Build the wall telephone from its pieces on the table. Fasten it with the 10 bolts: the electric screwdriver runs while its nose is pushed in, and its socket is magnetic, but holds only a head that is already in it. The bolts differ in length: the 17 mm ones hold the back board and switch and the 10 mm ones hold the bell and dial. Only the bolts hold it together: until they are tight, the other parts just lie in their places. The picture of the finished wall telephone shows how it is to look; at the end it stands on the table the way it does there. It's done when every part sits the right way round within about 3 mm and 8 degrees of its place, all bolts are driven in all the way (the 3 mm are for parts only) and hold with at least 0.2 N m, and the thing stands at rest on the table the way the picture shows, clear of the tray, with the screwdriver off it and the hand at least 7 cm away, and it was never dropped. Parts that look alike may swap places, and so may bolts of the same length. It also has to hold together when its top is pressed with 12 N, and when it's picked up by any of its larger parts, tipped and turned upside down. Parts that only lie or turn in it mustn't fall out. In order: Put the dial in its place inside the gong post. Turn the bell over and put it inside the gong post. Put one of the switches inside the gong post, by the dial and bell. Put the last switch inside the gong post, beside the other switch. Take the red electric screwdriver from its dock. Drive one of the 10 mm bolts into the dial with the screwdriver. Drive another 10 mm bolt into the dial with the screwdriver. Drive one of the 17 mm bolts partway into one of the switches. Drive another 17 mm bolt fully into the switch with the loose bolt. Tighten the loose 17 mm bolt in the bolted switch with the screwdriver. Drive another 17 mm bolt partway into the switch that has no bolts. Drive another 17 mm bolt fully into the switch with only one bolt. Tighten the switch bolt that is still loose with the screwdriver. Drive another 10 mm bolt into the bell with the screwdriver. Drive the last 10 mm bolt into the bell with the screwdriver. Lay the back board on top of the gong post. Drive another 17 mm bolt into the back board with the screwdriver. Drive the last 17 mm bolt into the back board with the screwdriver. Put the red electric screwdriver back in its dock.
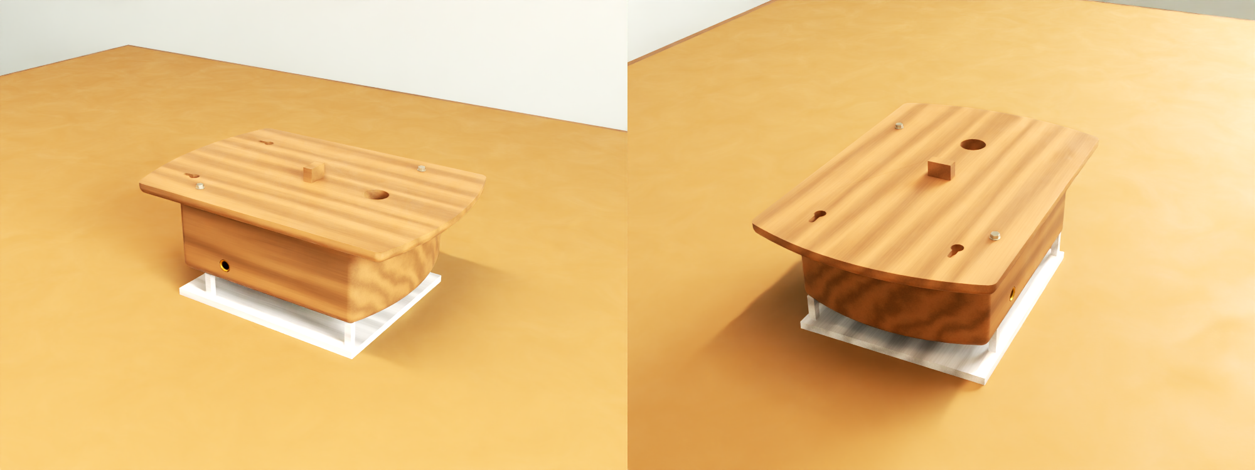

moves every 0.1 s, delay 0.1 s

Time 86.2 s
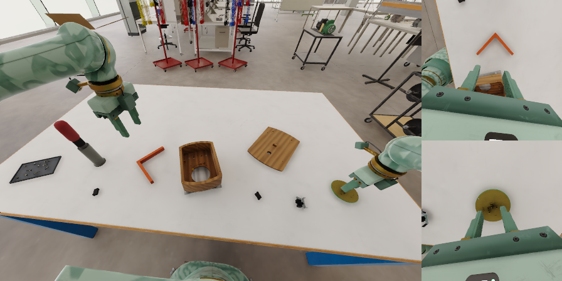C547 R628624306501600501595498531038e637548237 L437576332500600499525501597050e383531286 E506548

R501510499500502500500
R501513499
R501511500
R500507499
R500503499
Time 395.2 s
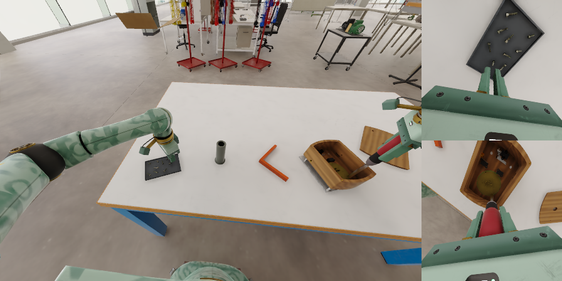C547 R635588318501600500558499582035e636545246 L457627338500600500436500576009e401567294 E506548

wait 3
L500500501500500500503
L500500501500500500503
L501499500500500500497
hold
hold
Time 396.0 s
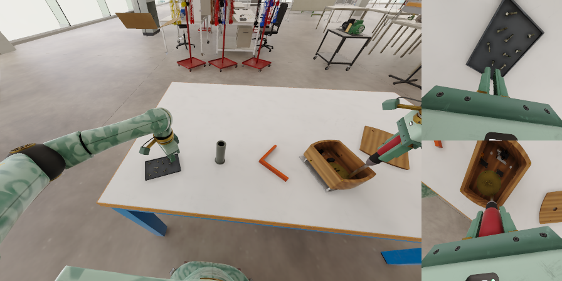C547 R635588318501600500558499582035e636545246 L457627338500600500436500577009e401567294 E506548

L500500500
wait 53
L500501500
L500503499
L499504499
L499504500
L499504500
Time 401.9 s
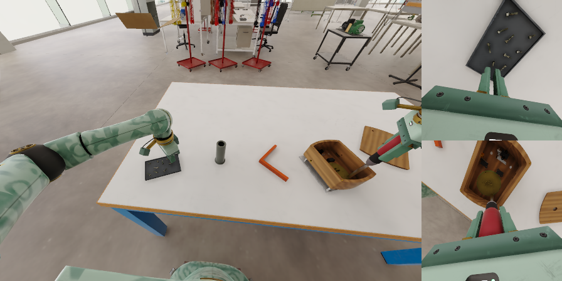C547 R635588318501600500558499582035e636545246 L457628338500600500436500577009e401568293 E506548

L499504499
L499504499
L500504499
L500505500
L500505500
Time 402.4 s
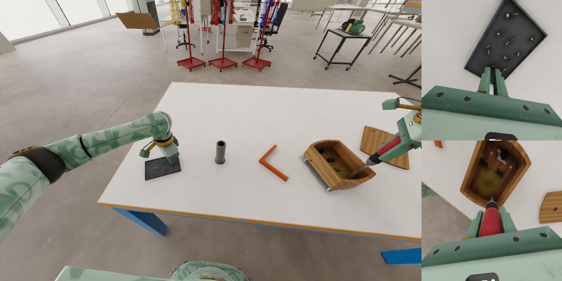C547 R635588318501600500558499582035e636545246 L456630338500600500436500577009e401569293 E506548

L501504500
L501503500
L500502500
hold
L500500500500500500497
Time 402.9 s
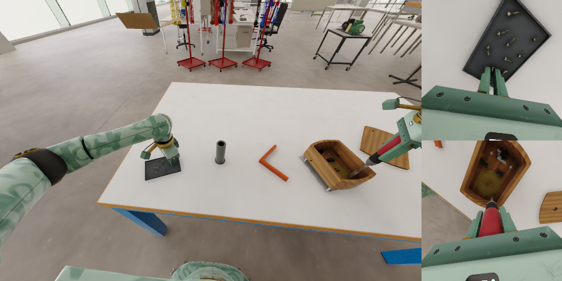C547 R635588318501600500558499582035e635545246 L456632338500600499436501577009e401570292 E506548

hold
hold
L501500500500500500497
hold
hold
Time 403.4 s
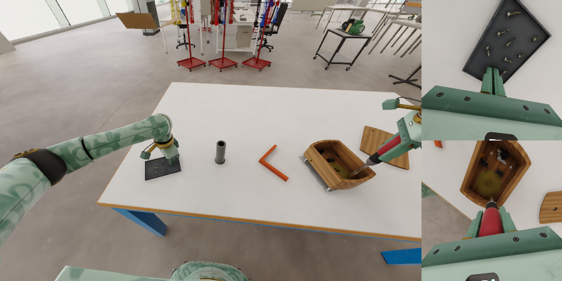C547 R635588318501600500558499582035e636545246 L456632338500600500436501577001e401570292 E506548

L500500500500500500508
hold
hold
hold
hold
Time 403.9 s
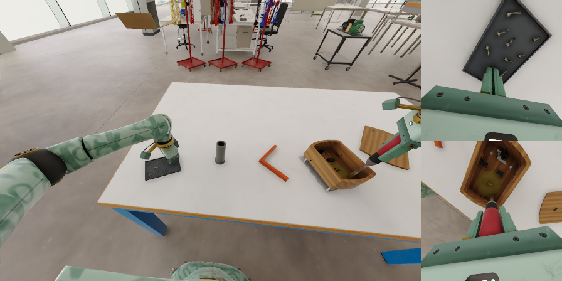C547 R635588318501600500558499582035e635545246 L456632338500600500436501577002e401570292 E506548

R499504499500500500500
R497502498501500498500
R494500496503500496500
R491500493505500494500
R489501491507500492500
R487502490507500491500
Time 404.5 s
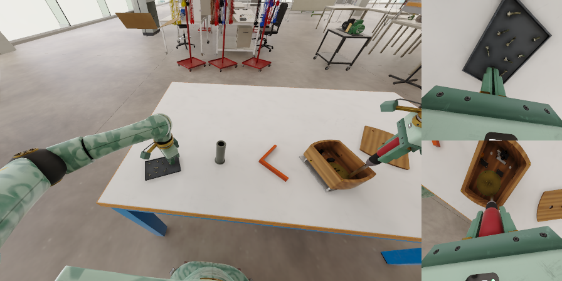C547 R632587315509599507557489581035e637544239 L456632338500600500436501577002e401570292 E506548

R487502490507500491500
R488503491506500492500
R490503492505500494500
R492502494504500495500
R494500495502500497500
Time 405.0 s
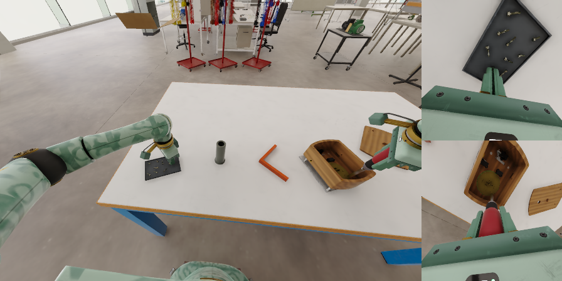C547 R626588311524595519554470579035e638542232 L456632338500600500436501577002e401570292 E506548

R497498498
R499496499
R499493499
R499492499
hold
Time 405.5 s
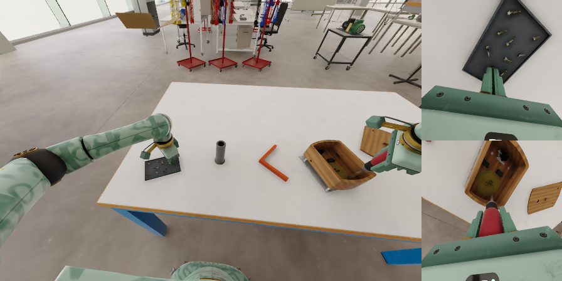C547 R624588309526594520553468578035e638541232 L456632338500600500436501577002e400570292 E506548

hold
R500499500
hold
hold
hold
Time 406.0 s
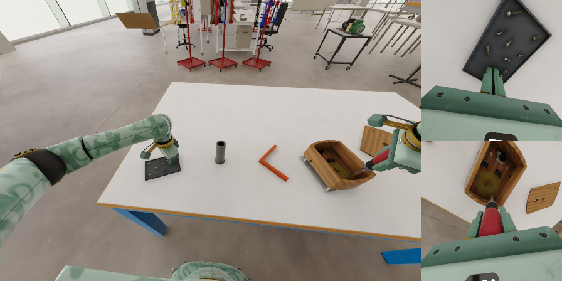C547 R625587310527594521553468578035e638541232 L456632338500600500436501577002e401570292 E506548

hold
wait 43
R500493499 L500496499
R500482499 L500489499
R500473499 L501484500501503499500
R500468500 L502485500504507498500
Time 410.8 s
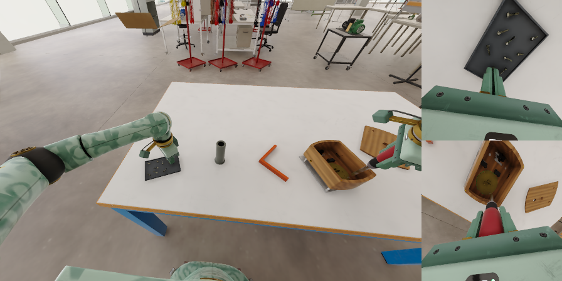C547 R625582309527594521553468578035e638541232 L456629338501600500436500577002e400569292 E506548

R497469500 L505489500507513497500e494503494
R493472501 L508493499509519496500
R482479503500500500500 L509495499511522497500
R466487506499500502500 L509495500512522497500
R455493508498500502500 L509495500513523497500
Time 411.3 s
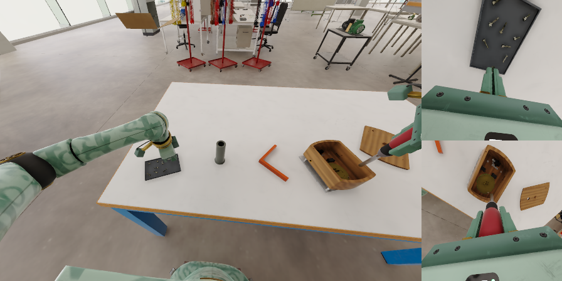C547 R619569311526594521553468578035e638539237 L460625338508599514463489592002e396570289 E506548

R450495510498500502500 L508495500514523498500
R449495510498500503500 L508494499514522500500
R450494508498500503500e485486535 L509494499515522501500
R451494508498500503500e483480533 L510494499516522501500
R450493508498500504500 L510493498516521502500
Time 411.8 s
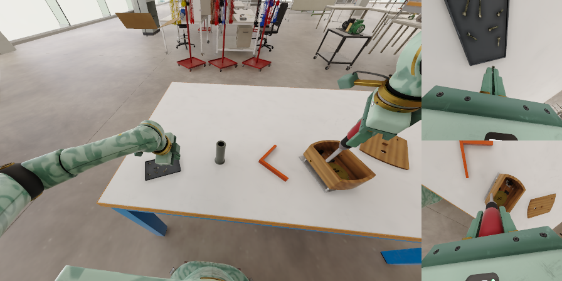C547 R592567316522596516555474579035e631537257 L465622338519592534505464593002e392573284 E506548

R451494509498500504500 L509494499516521503500
R451495509498499503500 L508494499516520504500
R451494509498499503500 L509494499517519505500
R451493508498500503500 L509493499518519505500
R451493509498500503500 L509493498518519506500
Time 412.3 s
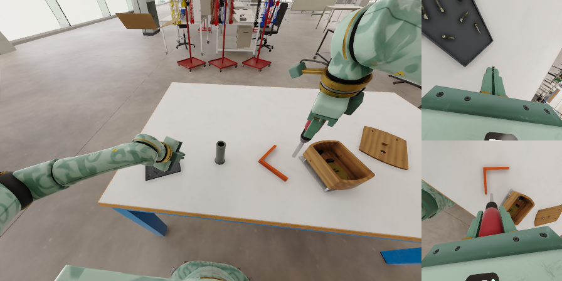C547 R565564321516598512556481581035e618528276 L471619338529580552542440569002e389574279 E506548

R451494509498500504500 L509493498519518507500
R450494509499500504500 L509493498519517508500
R450494509499500503500e462495524 L509492498520516508500
R450493509498500503500 L509493498520515509500
R450493509498500504500 L509493499520514509500
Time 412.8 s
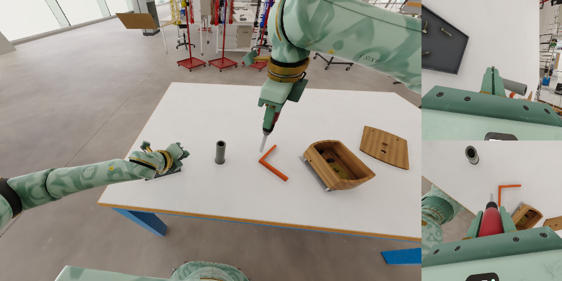C547 R538561325512599507557487581035e598521290 L476614337538564567568432526002e387575276 E506548

R450492509499500504500 L509492498521513510500
R451494508499499504500e457500513 L509492497521512511500
R451494509499499504500 L509492498521511511500
R450494510498500504500 L508493498521511511500
R451495509498500503500 L508493497522510512500
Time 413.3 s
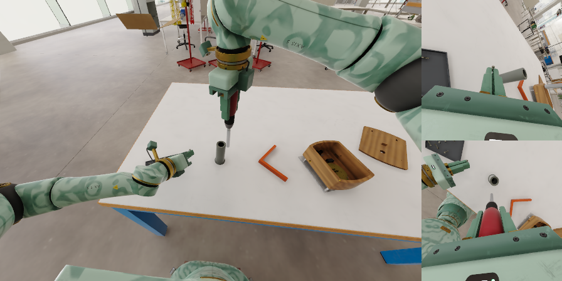C547 R510559331506600503557494582035e574520298 L481612337544543578583446483002e387578274 E506548

R452494508499500503500e453502502 L508492497522508513500
R459496507499500504500 L509492497522507513500
R468499506 L509491498522507513500
R480503504500500502500 L508491498521505512500
R491510501 L506493497518503510500
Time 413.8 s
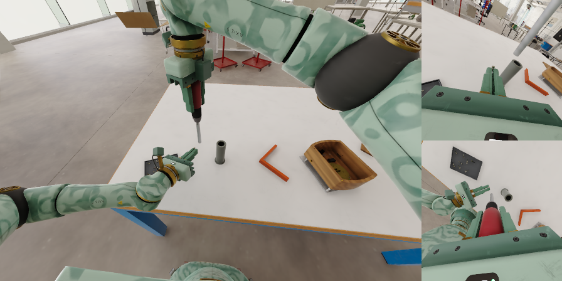C547 R488556333502600500558499582035e549519297 L486606334548521585587482455002e389581273 E505548

R498511501 L505496498514502508500e504500501
R500507501 L503497499508502505500
R500502499 L501498499504501502500
hold
hold
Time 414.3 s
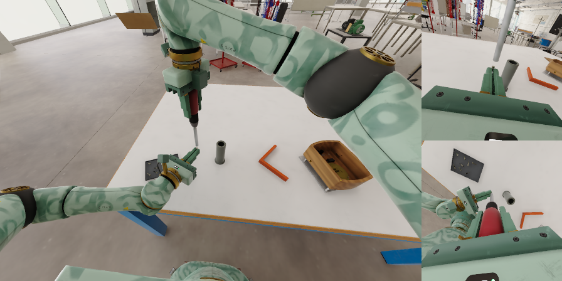C547 R487561334501600500558499582035e548523298 L488605334549510586587500450002e391583274 E506548

hold
hold
hold
hold
hold
hold
R500499499
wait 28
R500501499
R499503499
R499504499
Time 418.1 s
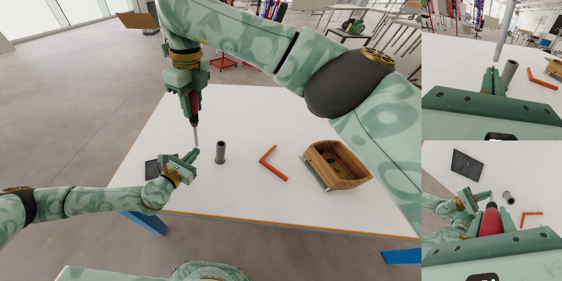C547 R487562334501600500558499582035e548523298 L487605334549510586587500450002e391582274 E506548

R499503499
R500501499
R500500499
hold
hold
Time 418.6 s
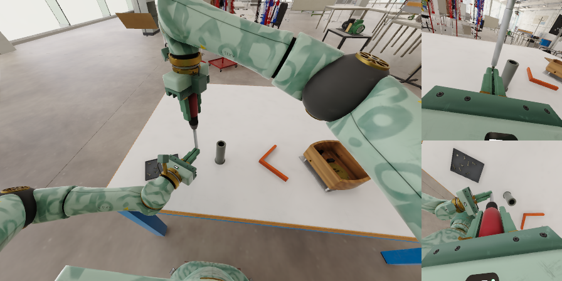C547 R487564334501600500558499582035e547524299 L487605334549510586587500450002e391582274 E506548

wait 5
R501499499
hold
R501500499
R500502499
R500503499
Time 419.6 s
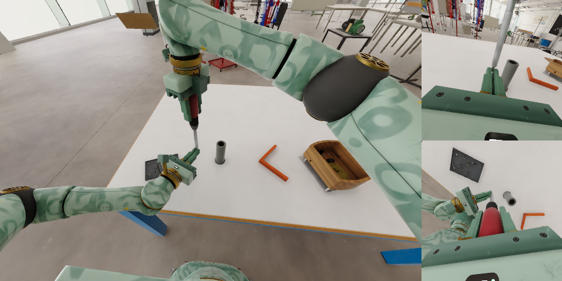C547 R487564334501600500558499582035e548525299 L487605334549510586587500450002e391582274 E506548

R500503499
R500504499
R500506499
R500506499 L500497500501500500508
hold
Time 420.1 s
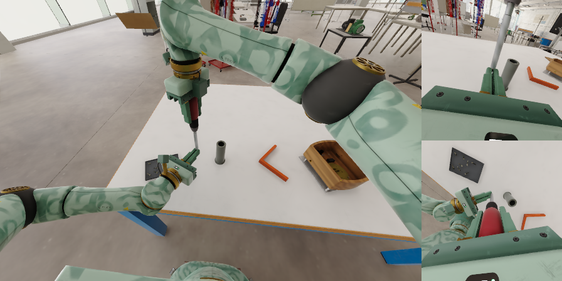C547 R487566334501600500558499582035e548526299 L487606334549511586587500450002e391582274 E506548

hold
L501496499
hold
hold
hold
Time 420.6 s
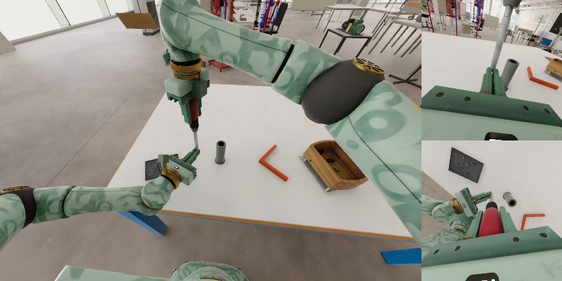C547 R487566334501600501557499582035e548526299 L487606334549511586587500450003e391582274 E506548

R500502498499500500490
R500502498500500500490
R500502499500500500490 L500498500
R500502499499500500490
hold
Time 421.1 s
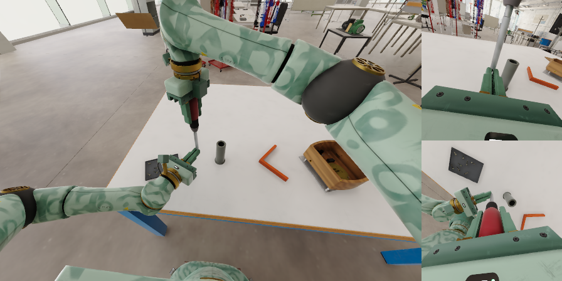C547 R487566334501600500557499582035e548526299 L488606334549511586587500450003e391582274 E506548

hold
hold
hold
hold
R500498498
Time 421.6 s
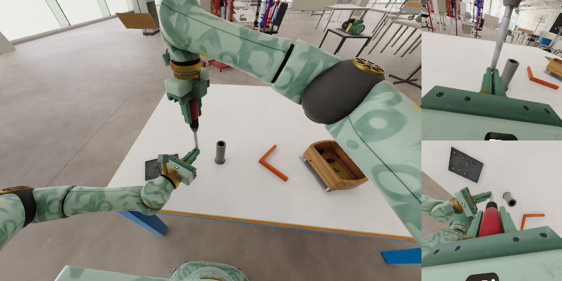C547 R487566334501600501557499582035e548526299 L487606334550511586587500450003e391582274 E506548

R500495498 L500498499500499499514
L500498500500499500513
L500500500500500500500
L500501499
hold
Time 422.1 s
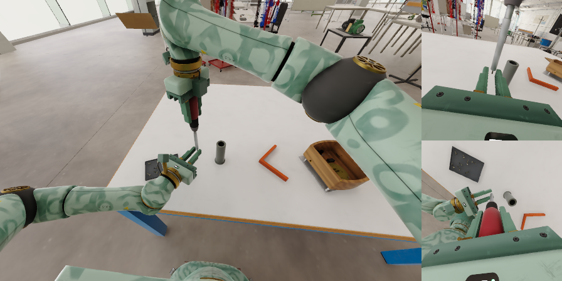C547 R487566334501600500557500582035e548526299 L488605334549511586587500451016e391582274 E506548

R500496499
R500495499
R500494500
R500493500
R500492500
